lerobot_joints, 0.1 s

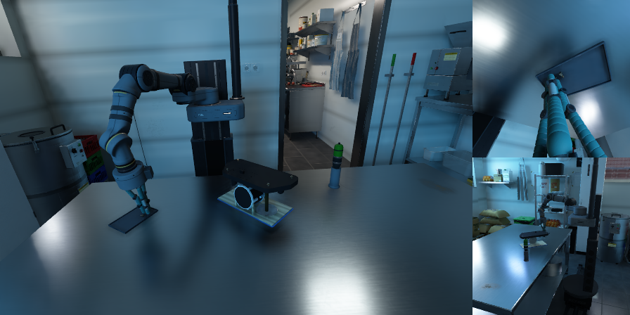R joints 36 -15 74 75 -13 49 -103, 542 -225 18, -18 7 -98, 92 -35 -19, 7. Torso joints 825. Base. Camera 1293 115 512, -93 2 -37, 4 100 -5
{"j1.pos": 35.9, "j2.pos": -15.3, "j3.pos": 73.5, "j4.pos": 75.3, "j5.pos": -12.7, "j6.pos": 49.1, "j7.pos": -102.8, "grip.pos": 5, "t1.pos": 824.5, "forward.pos": 0.0, "left.pos": 0.0, "turn_left.pos": 0.0}

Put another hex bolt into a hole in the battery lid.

{"j1.pos": 35.9, "j2.pos": -15.5, "j3.pos": 72.9, "j4.pos": 76.0, "j5.pos": -12.6, "j6.pos": 48.9, "j7.pos": -102.6, "grip.pos": 5, "t1.pos": 824.6, "forward.pos": 0.0, "left.pos": 0.0, "turn_left.pos": 0.0}
